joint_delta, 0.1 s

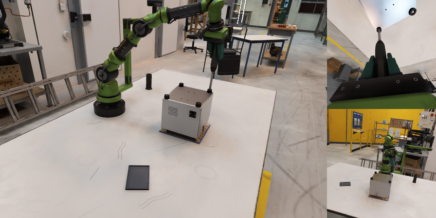R joints -5 35 9 40 -128 -117 158, 509 149 355, 9 34 -94, -97 26 0, 33. Camera 752 -830 563, -40 80 -45, 88 47 5

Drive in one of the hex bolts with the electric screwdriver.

R500500499504498506496467
